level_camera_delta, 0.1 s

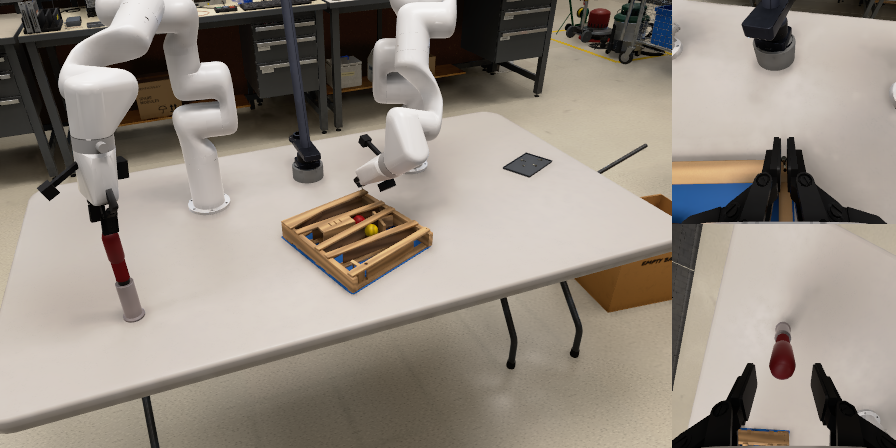R -493 571 956, -11 99 -9, -65 0 76, 58. L 50 745 1411, -46 62 63, 82 3 57, 6. Camera 833, -2 53 85, 100 4 0

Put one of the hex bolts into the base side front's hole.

R500500500 L501501499500500500494
